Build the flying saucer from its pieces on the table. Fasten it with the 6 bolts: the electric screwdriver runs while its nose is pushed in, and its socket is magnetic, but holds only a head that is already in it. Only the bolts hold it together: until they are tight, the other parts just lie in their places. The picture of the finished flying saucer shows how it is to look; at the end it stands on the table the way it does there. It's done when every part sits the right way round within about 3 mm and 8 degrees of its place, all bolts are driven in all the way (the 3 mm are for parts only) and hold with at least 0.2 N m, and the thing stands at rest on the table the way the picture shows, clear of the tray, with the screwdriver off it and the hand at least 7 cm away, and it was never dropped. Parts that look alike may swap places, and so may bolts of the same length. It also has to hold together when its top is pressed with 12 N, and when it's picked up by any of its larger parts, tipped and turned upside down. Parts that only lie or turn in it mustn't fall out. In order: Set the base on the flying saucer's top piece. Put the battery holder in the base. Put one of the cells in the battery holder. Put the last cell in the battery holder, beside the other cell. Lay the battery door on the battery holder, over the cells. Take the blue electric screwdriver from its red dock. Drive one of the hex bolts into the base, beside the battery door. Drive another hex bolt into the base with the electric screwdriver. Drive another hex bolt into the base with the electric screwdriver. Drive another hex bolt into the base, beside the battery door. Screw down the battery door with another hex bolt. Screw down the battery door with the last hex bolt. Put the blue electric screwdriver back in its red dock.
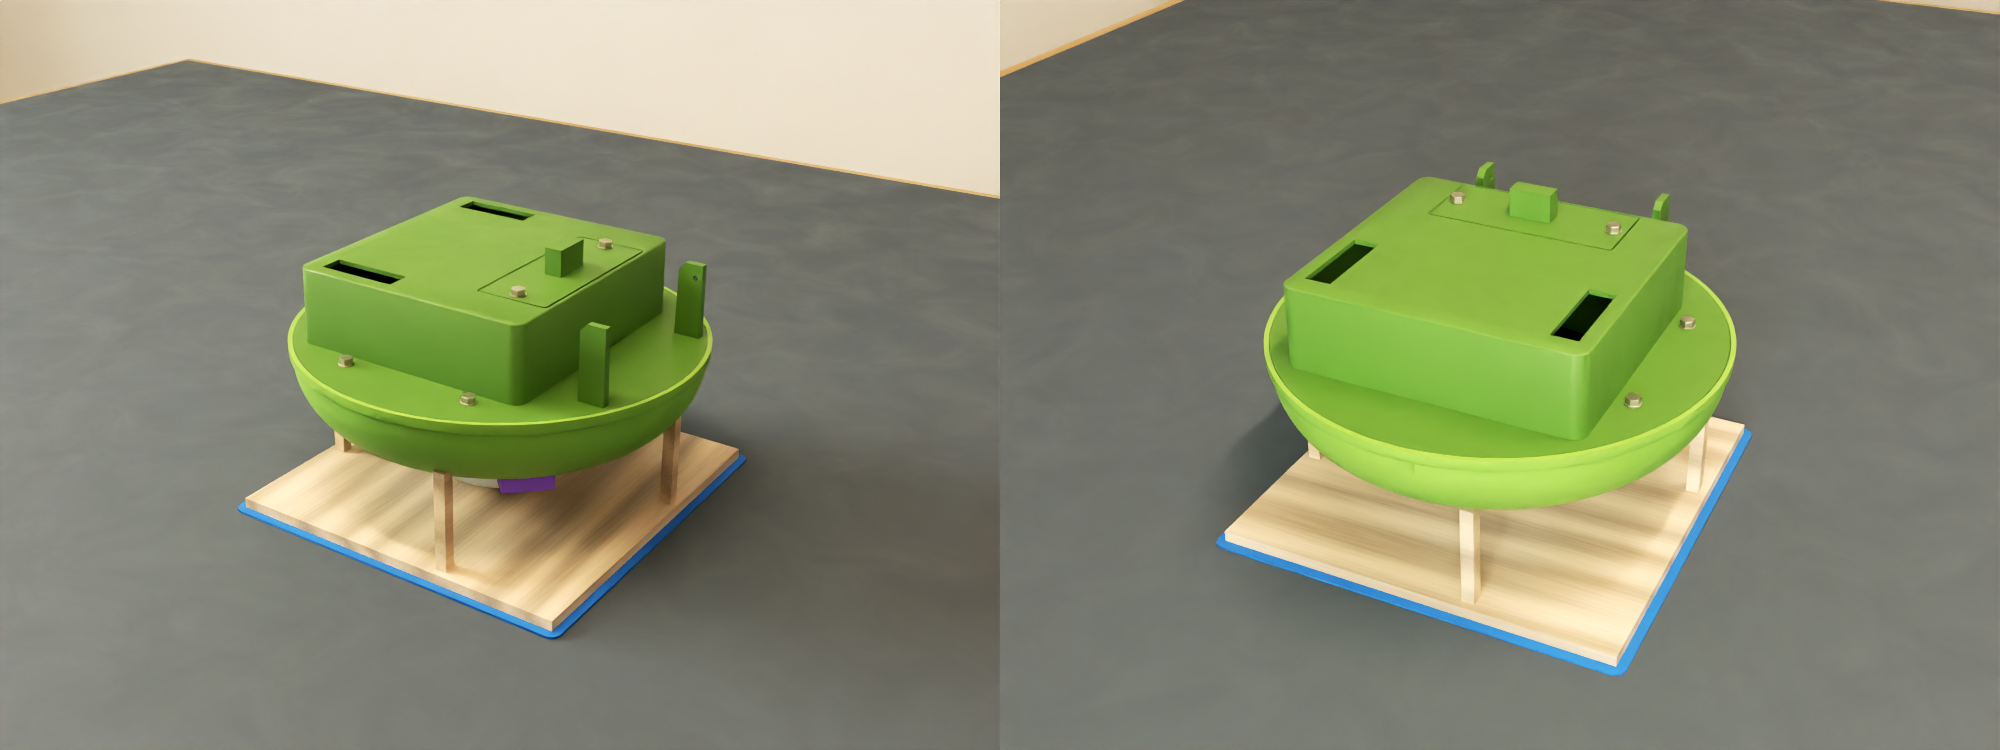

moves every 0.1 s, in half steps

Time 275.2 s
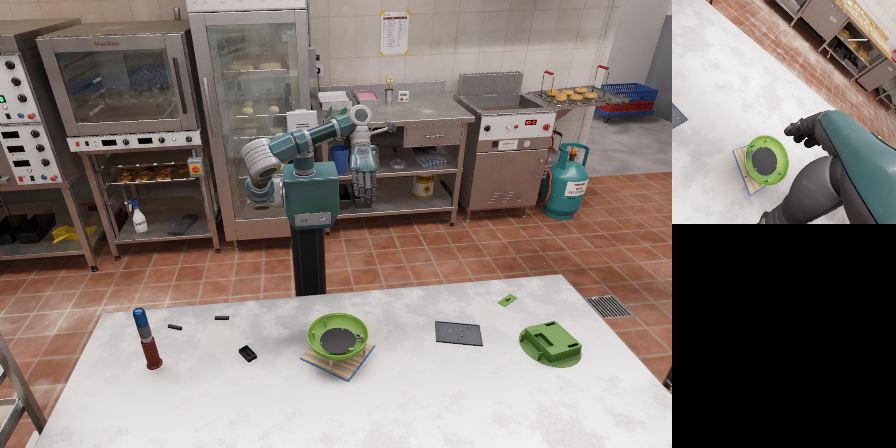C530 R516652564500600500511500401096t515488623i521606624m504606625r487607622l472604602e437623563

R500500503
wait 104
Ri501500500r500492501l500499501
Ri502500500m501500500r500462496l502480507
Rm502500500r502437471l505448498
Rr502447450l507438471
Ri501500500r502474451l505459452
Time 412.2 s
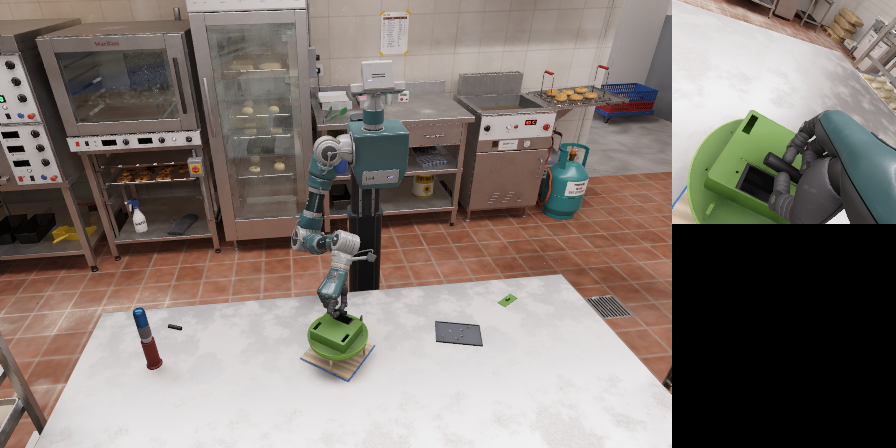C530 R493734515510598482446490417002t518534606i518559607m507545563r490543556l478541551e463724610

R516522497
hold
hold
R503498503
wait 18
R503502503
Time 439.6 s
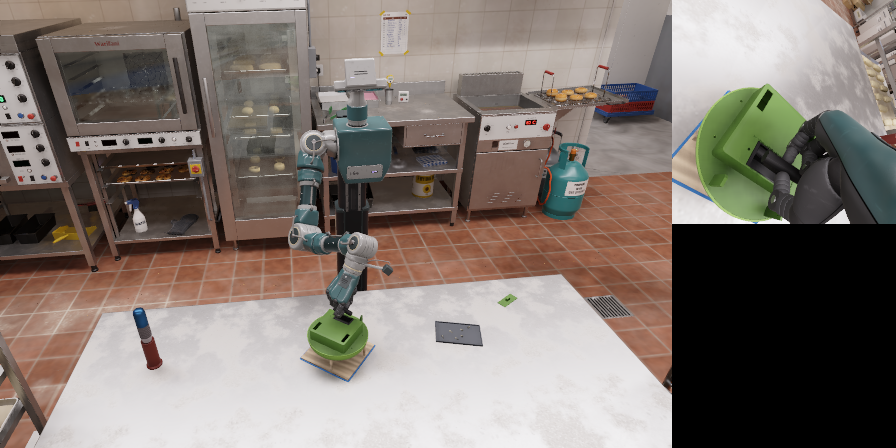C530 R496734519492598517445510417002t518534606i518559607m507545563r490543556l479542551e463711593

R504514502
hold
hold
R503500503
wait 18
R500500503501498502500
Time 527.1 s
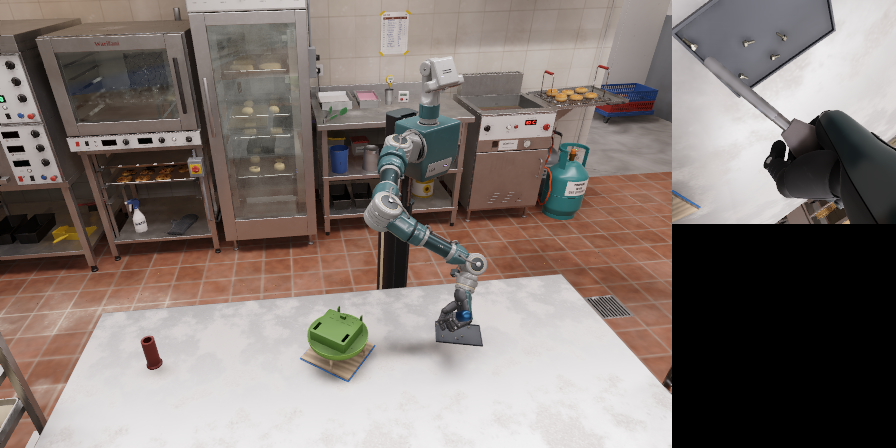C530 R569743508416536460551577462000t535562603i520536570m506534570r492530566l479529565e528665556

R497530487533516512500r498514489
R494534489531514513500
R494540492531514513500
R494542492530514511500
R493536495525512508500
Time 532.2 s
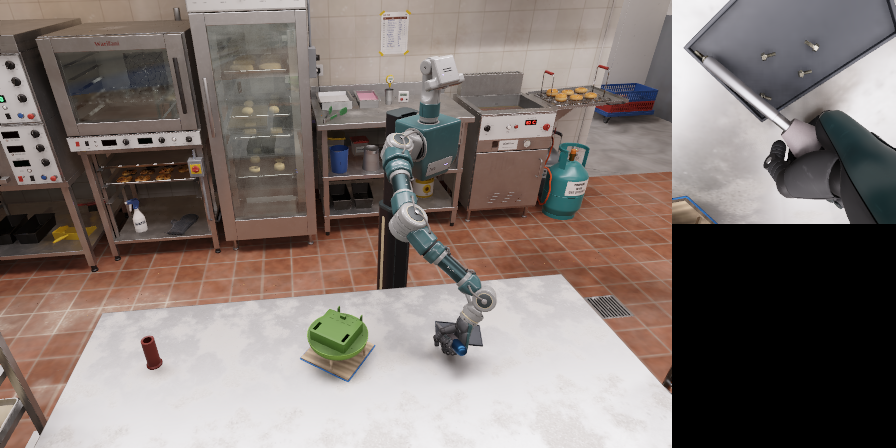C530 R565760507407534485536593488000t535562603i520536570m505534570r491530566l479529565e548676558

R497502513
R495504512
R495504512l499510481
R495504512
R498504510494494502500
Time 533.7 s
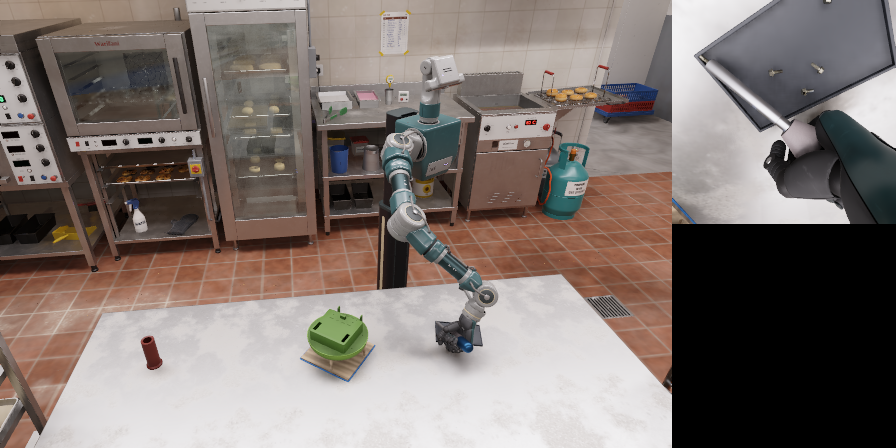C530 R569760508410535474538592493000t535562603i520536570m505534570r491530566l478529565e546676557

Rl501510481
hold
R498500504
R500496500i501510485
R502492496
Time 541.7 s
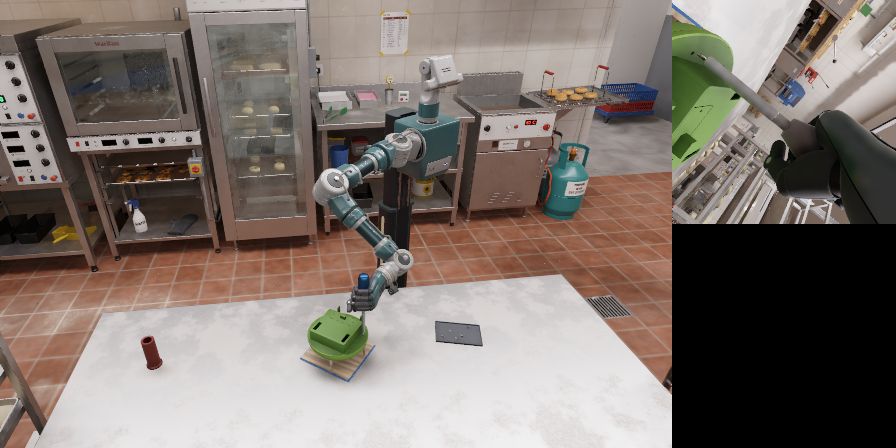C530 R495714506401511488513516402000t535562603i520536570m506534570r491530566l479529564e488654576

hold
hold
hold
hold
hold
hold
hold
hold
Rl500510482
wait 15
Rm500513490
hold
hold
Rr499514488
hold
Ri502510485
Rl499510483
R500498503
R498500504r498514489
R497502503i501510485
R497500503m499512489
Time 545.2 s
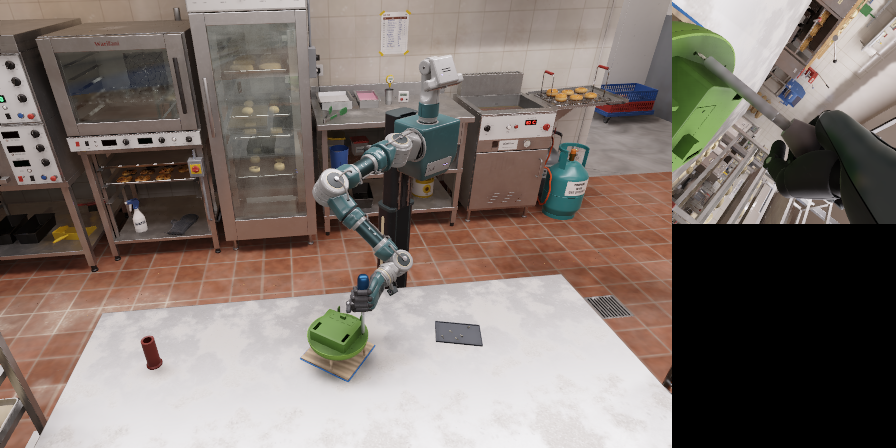C530 R495715506401511488513516402000t535562603i520536570m506534570r491530566l478529564e488654576

R498500504
Rl500510483
R501500504
hold
R500500503
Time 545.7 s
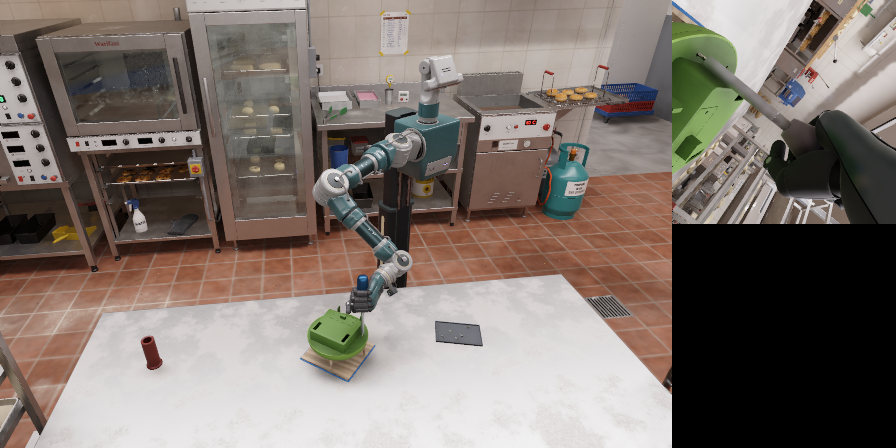C530 R495715506401511488513516402000t535562603i520536570m505534570r491530566l479529564e488654576

R500500503
Ri500510485
Rl501510483
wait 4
Rl500510483
hold
hold
hold
Ri501510485
hold
hold
Rm500513490
Rr498514488
hold
hold
R501500502
hold
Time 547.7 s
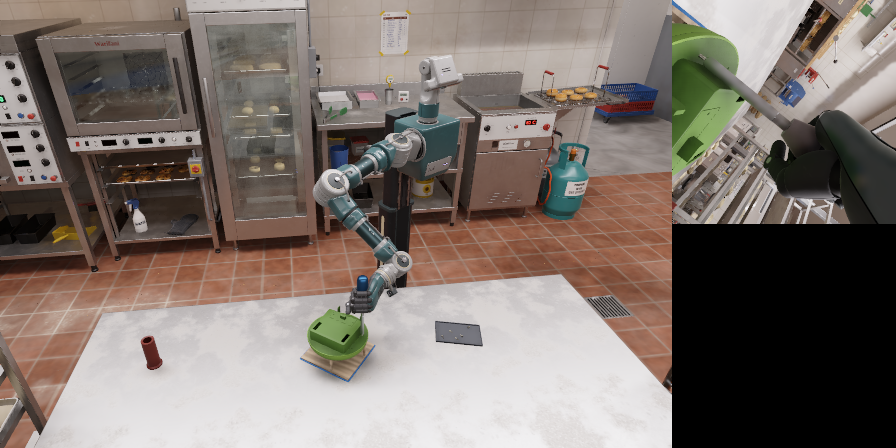C530 R495716506401511488513516402000t535562603i520536570m506534570r491530566l479529564e488654576

Rl499510483
R501496504497500500500
hold
Rm500512489
R500498503
hold
R501498502
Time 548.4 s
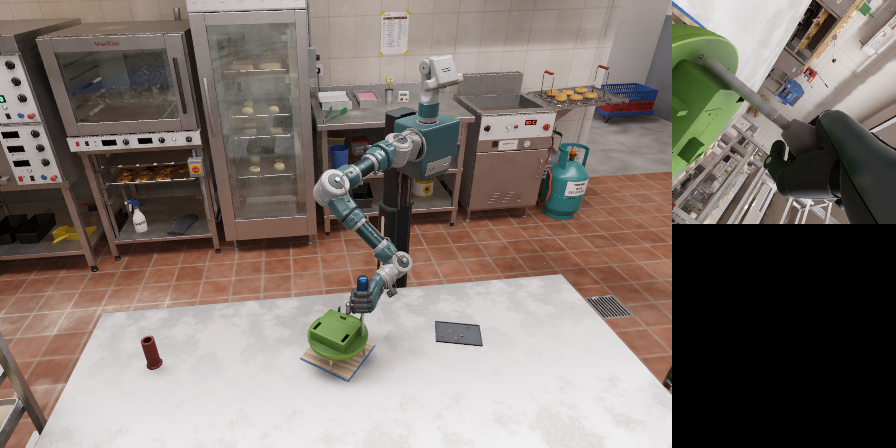C530 R495716506401510488513515402000t535562603i520536570m506534570r491530566l478529564e488654576

R501500502
R500502503l500510482
hold
R500502503
hold
hold
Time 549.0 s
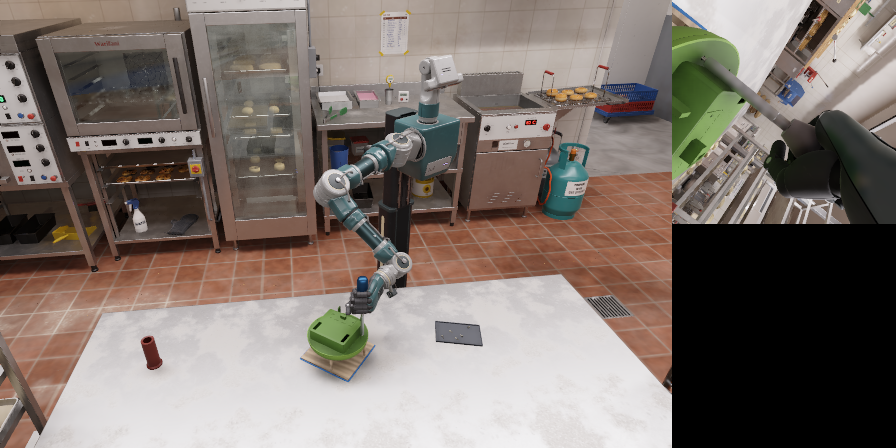C530 R495717506401511488513515402000t535562603i520536570m506534570r491530566l478529564e489654576

hold
Rl501510482
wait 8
Rm499513490
Rr499514489
hold
R501498502
R501496502
R503496503
hold
R501496504m500512489r498514489l500510483
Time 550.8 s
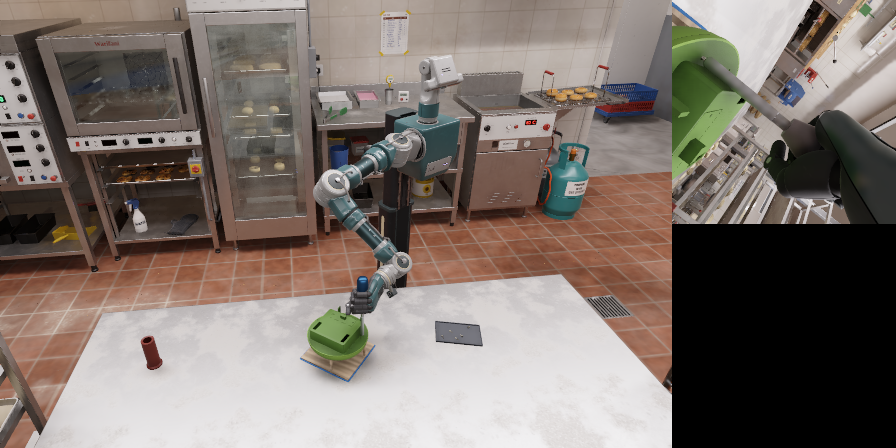C530 R495717506401511488514516402000t535562603i520536570m505534570r491530566l479529564e489654576

R502496506
hold
R501498504
R500500503
hold
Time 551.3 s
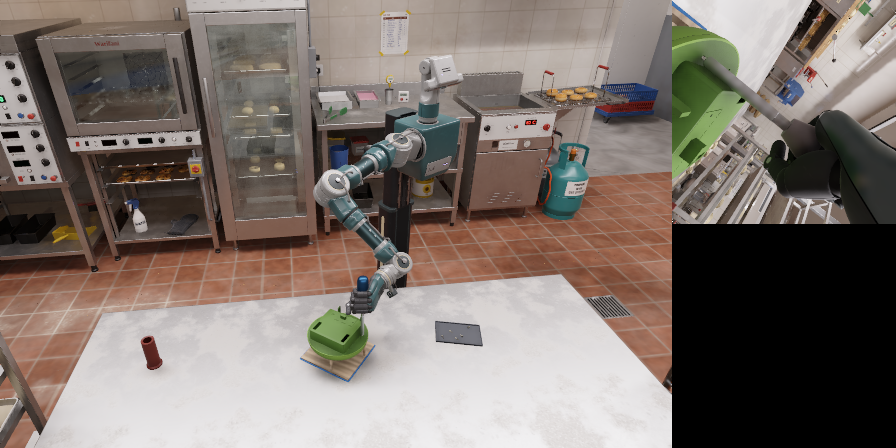C530 R495717506401510488513515402000t535562603i520536570m505534570r491530566l479529564e489654576

R500500503
Rr498514488
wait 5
Ri502509484
hold
hold
Rl499510482
hold
Ri501510485
hold
hold
hold
R501498502l500510483
R501496502
hold
hold
R501496504i501510485
hold
R501496504l501510482
R501498504
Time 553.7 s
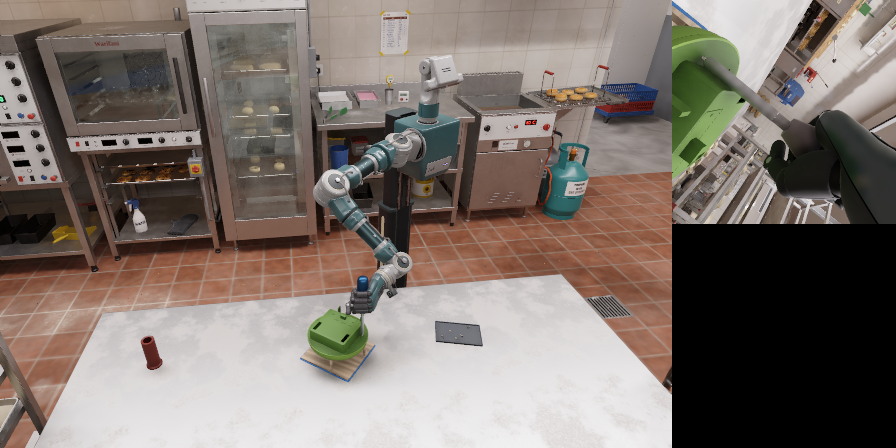C530 R495717506401510488513515402000t535562603i520536570m505534570r491530566l479529564e489654576

Rr499514489
R500500503i500510485
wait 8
Rl500510482
Ri501510485r498514489
hold
hold
hold
hold
hold
Rr498514488
hold
Rl500510483
R501496502
Rm500513490
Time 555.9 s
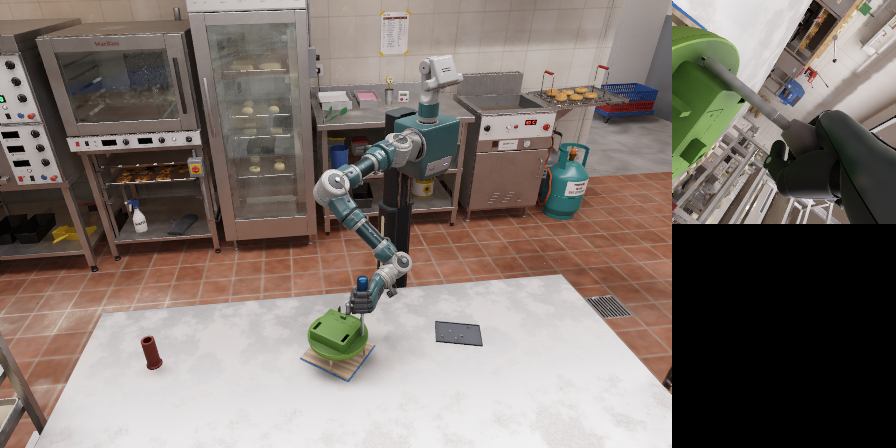C530 R495717506401511488513515402000t535562603i520536570m505534570r491530566l479529564e488654576

R500494503
R501494504
hold
R502498506
hold
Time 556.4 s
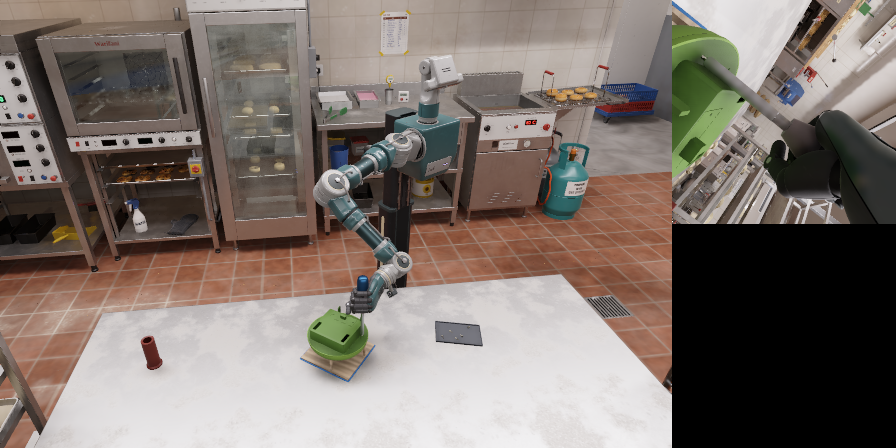C530 R495717506401510488513515402000t535562603i520536570m506534570r491530566l479529564e488654576

R501500504
R501500504502500499500
hold
hold
hold
hold
Rm499512489
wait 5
Ri502509484
Rm500512489
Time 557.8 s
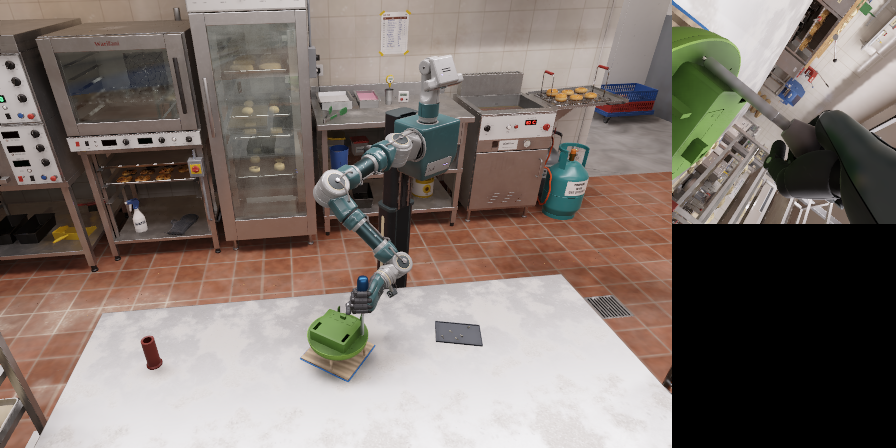C530 R495717507401511488513515402000t535562603i520536570m505534570r491530566l478529564e489654576

hold
Rr499514489
hold
Rl499510483
R500500503i501509484
R500502503
hold
R500504503
Rl500510483
R500504503i500510484
Rr498514489
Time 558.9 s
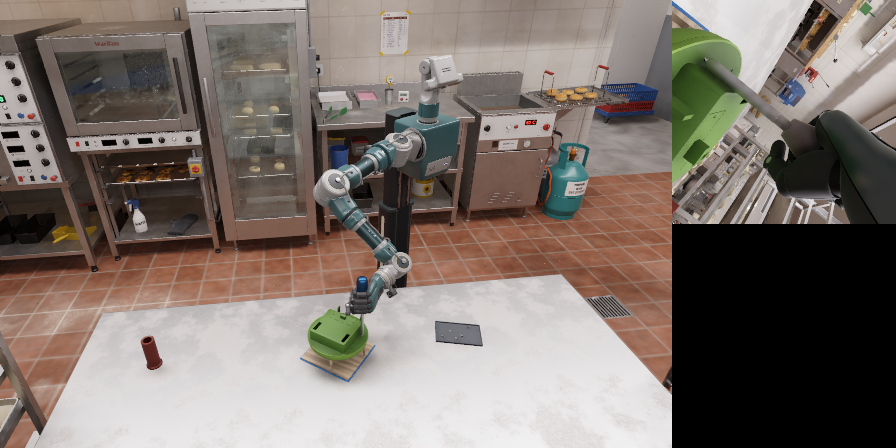C530 R494717506401511488513515402000t535562603i520536570m505534570r491530566l478529564e489654576

hold
R501504504
hold
hold
R500504503
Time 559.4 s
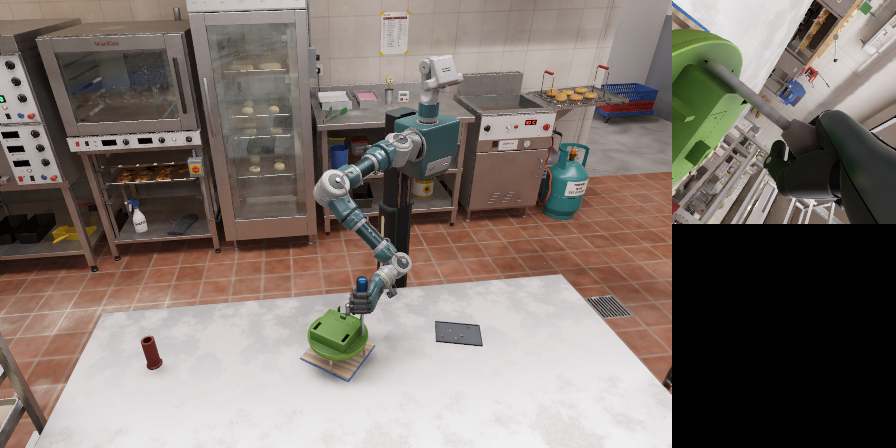C530 R494718507401512488513515402000t535562603i519536570m505534570r491530566l478529564e489655576

Rr498514488l501510482
hold
R503504503
Ri501510485
Rm500513490
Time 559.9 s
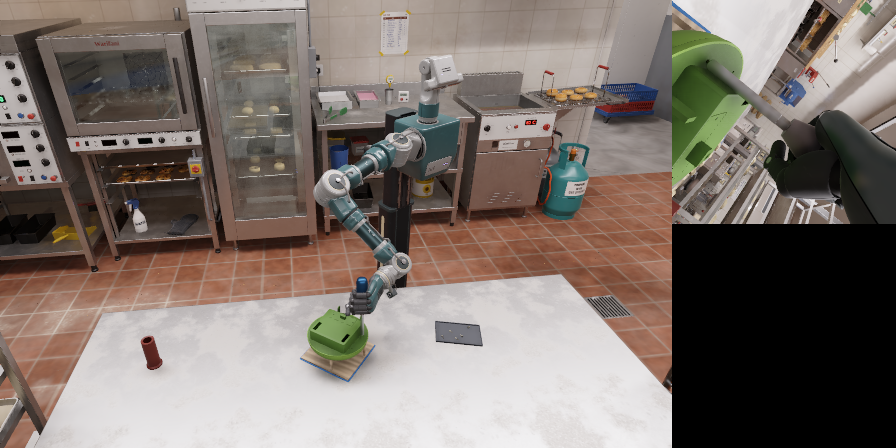C530 R494718507401512488513515402000t535562603i520536570m505534570r491530566l479529564e489655576

R500504503
hold
R501504504
hold
R503506503
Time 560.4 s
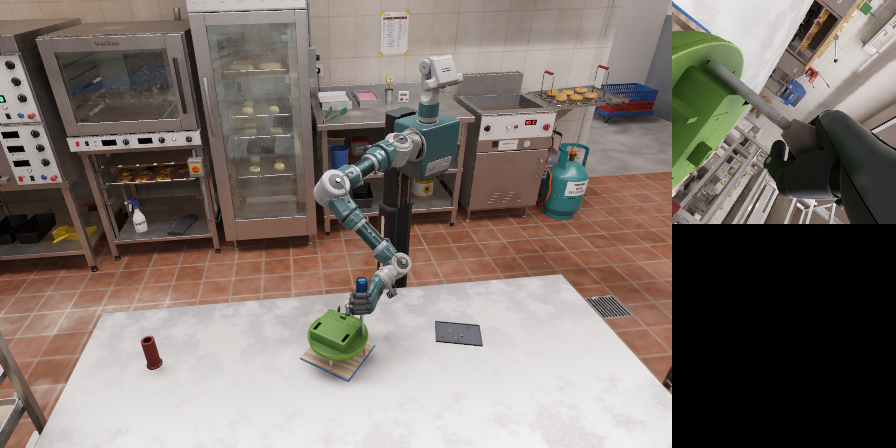C530 R494718507401512488513515402000t535562603i520536570m506534570r491530566l479529564e489655576

hold
hold
hold
hold
Rm500512489
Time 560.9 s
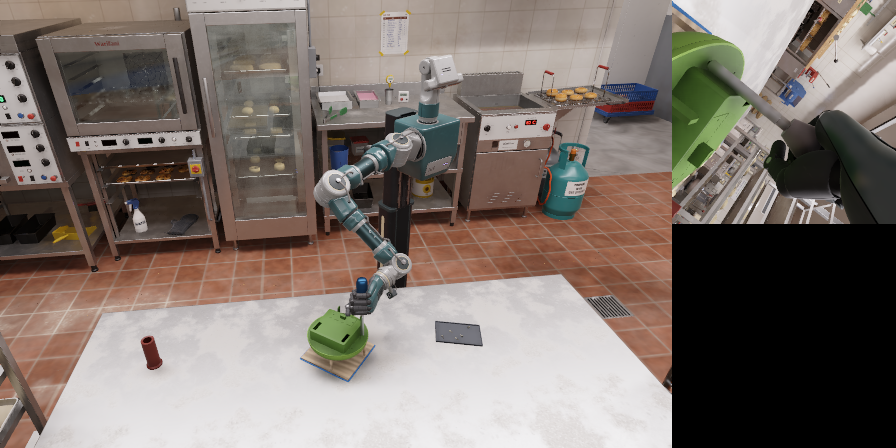C530 R494718507401512488513515402000t535562603i520536570m506534570r491530566l479529564e489655576

hold
Rr499514489l500510483
hold
hold
R500504503
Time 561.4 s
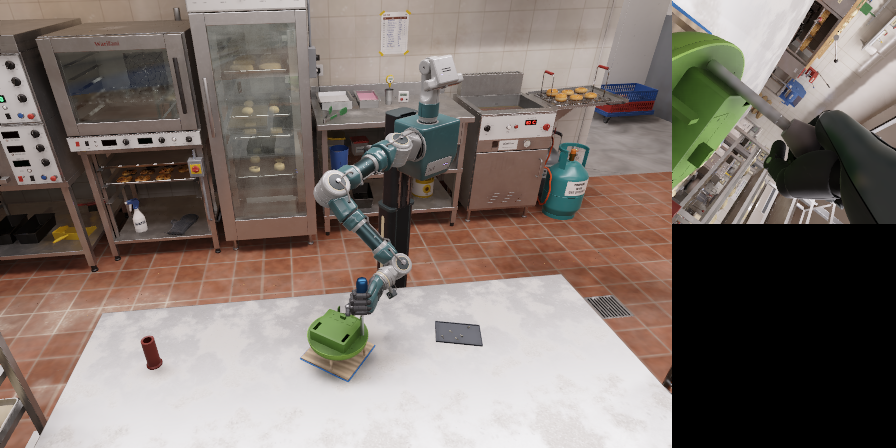C530 R494718507401512488513515402000t535562603i520536570m506534570r491530566l479529564e489655576

hold
hold
hold
R500506503
hold
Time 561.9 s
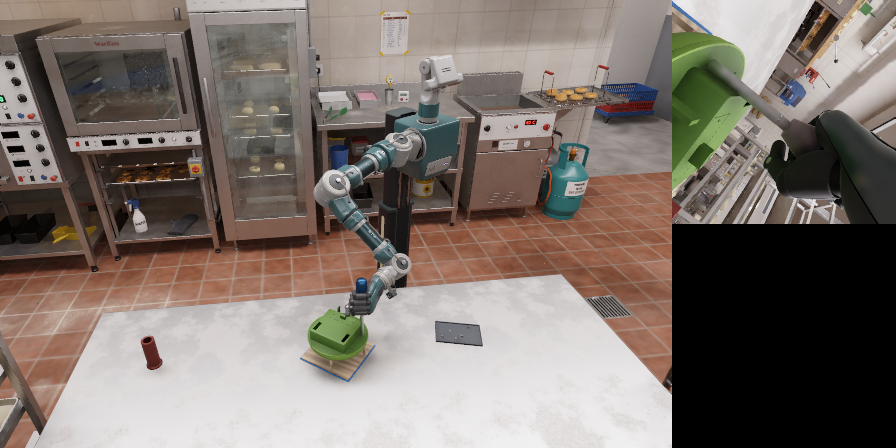C530 R494719506401512488513515402000t535562603i520536570m506534570r491530566l479529564e489655576

Ri502510485
hold
hold
hold
hold
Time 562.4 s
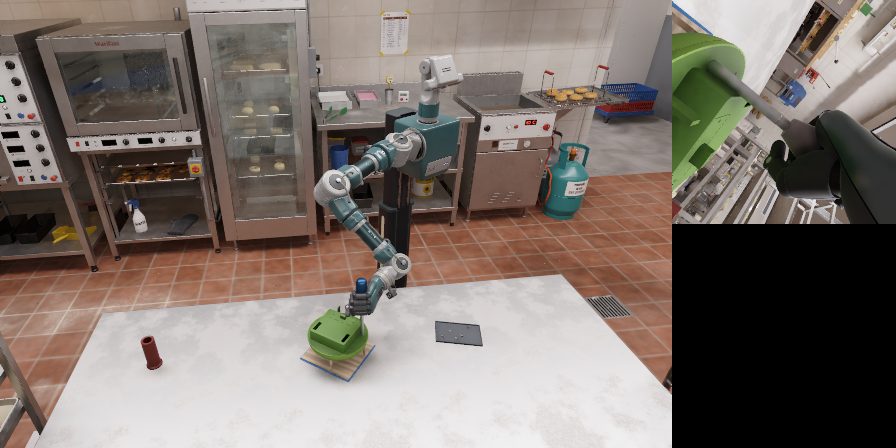C530 R494719506401512488513515402000t535562603i520536570m506534570r491530566l479529564e489655576

R503504503m499512489r498514488
R501506504i501509484
hold
R501504504
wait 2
R500506503
hold
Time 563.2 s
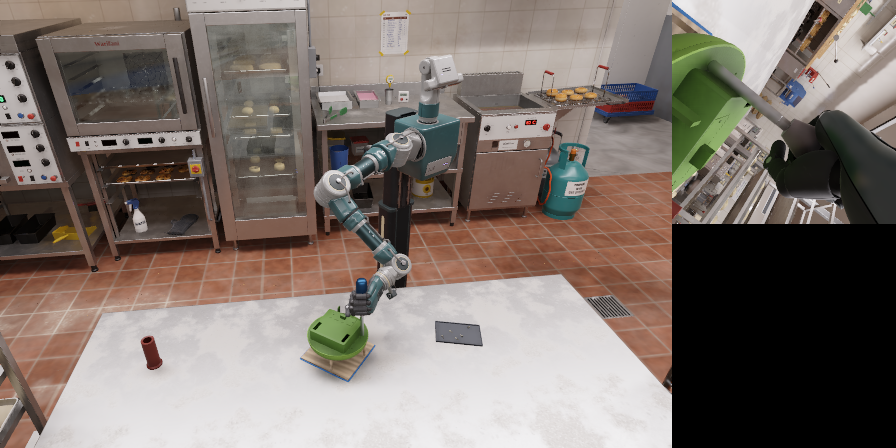C530 R494719506401512488513515402000t535562603i520536570m505534570r491530566l479529564e489655576

Rl500510482
hold
Ri500510485
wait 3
Rm500513490e490540516
R503504503
R501500504
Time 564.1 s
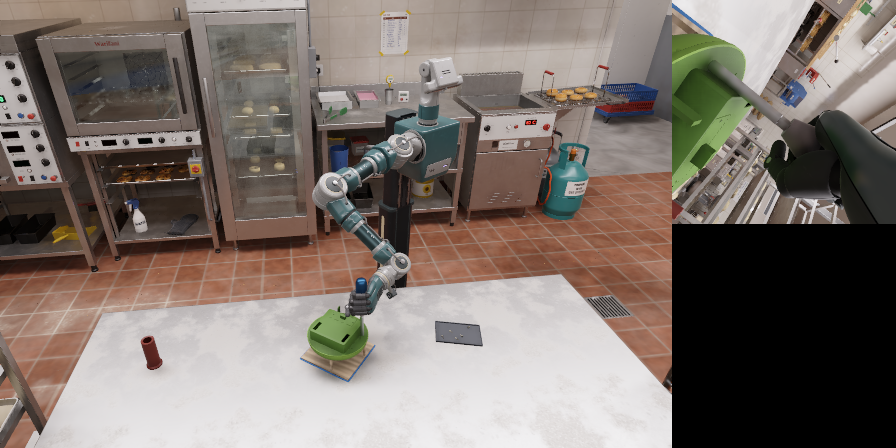C530 R494719507402513488514515402000t535562603i519536570m505534570r491530566l479529564e487659578

R503496503i501509484
R507492505t499503499
R507488505m500512489
R504488505
R503486503t499503498
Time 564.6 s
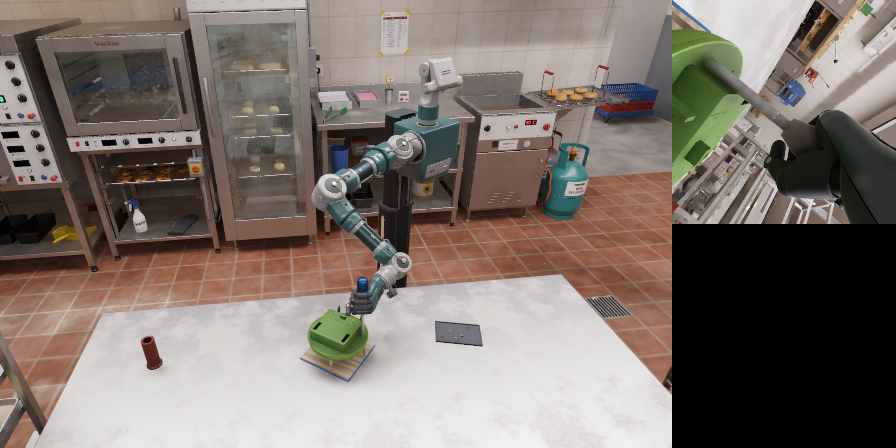C530 R495717506401510488513516402000t535562604i520536570m506534570r491530566l479529564e487659578

R504482499
R506480498
R505486496
hold
hold
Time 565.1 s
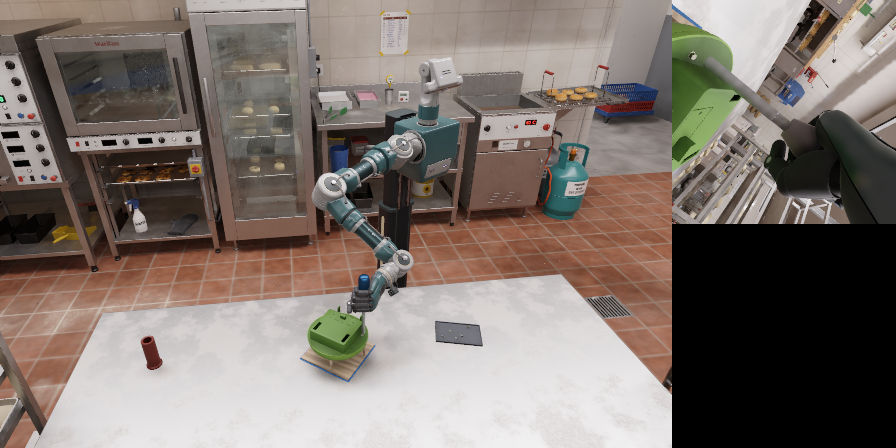C530 R495715505401510488513516402000t535563603i520536570m506534570r491530566l479529564e487658578

hold
hold
hold
hold
hold
hold
Rr498514489
hold
Ri501509484
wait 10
Rr499514488
hold
hold
hold
hold
hold
hold
hold
Rr498514488
hold
hold
hold
hold
R501486504
R501468504
R507446505499498498500
R516430507499494498500
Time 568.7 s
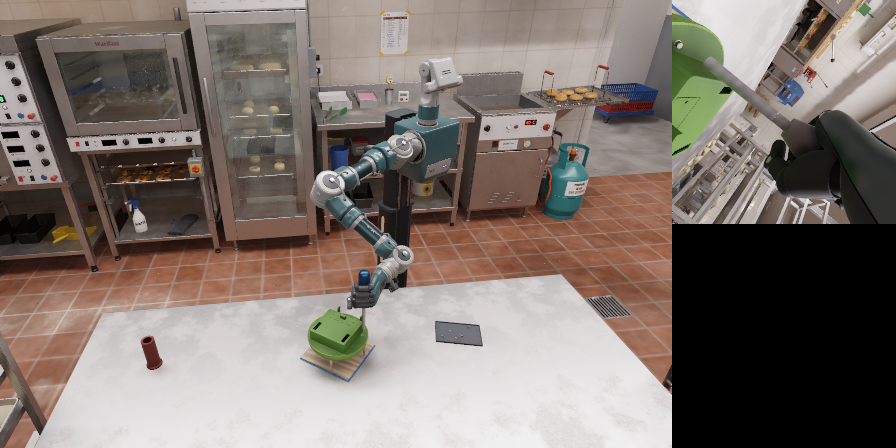C530 R496709506401510488514516402000t535563603i520536570m506534570r491530566l479529564e485656579

R540438511499486498500
R568468516500476500500
R592496520500470500500
R604506523500472500500
R608506525500474500500
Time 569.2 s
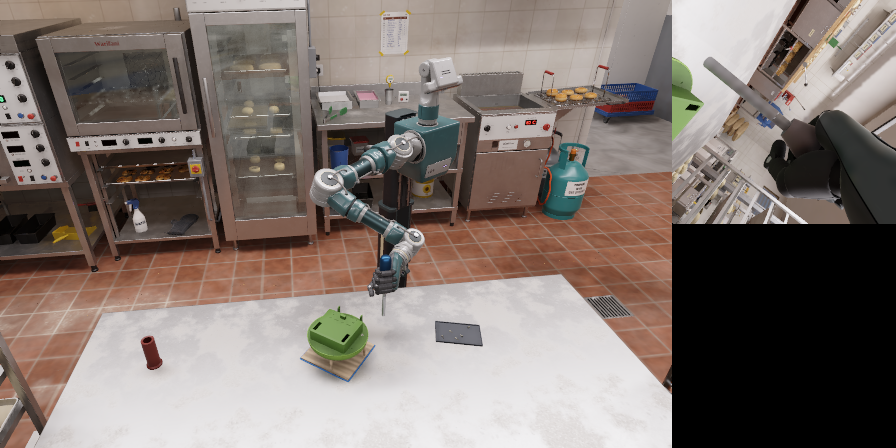C530 R514702509406510468533515407000t535563603i520536570m506534570r491530566l479529564e485656579

R608508525500474500500
R606510524500476497500
R606512524500476497500r498514489e543532470
R606514524499476498500
R605516527500476500500
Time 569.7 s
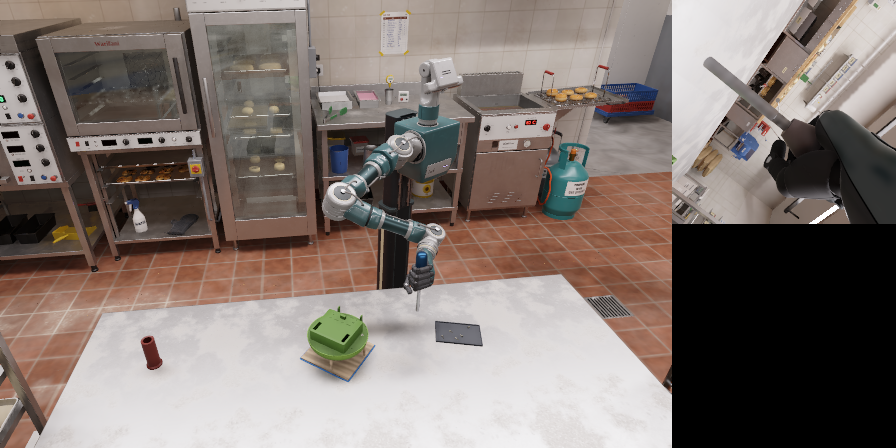C530 R542706513415510448553515417000t535563603i520536570m506534570r491530566l479529564e496665571

R604522528500478500500
R604524526502476499500
R602530523502476499500e559534477
R599534519500476497500m499512489
R596540519499476498500
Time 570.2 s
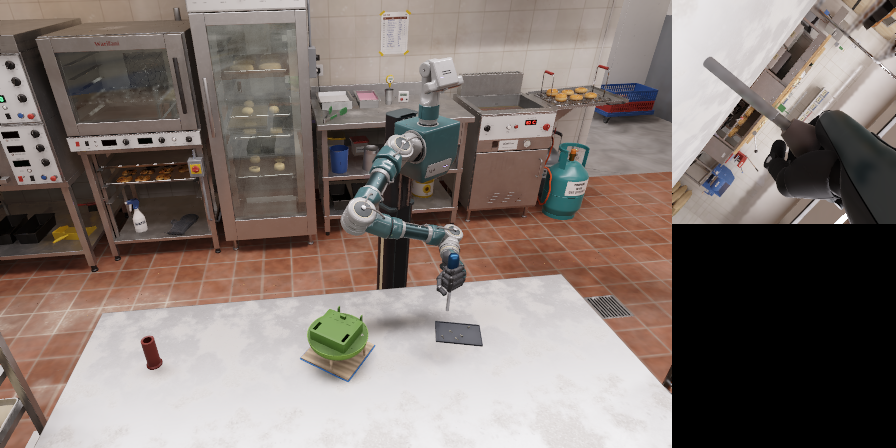C530 R570713518428510431569515430000t535563603i520536570m505534570r491530566l479529564e511675565

R592552523500476500500
R582562521502478499500
R565570516502478499500
R546566511502482499500e528526503
R529552507502486499500
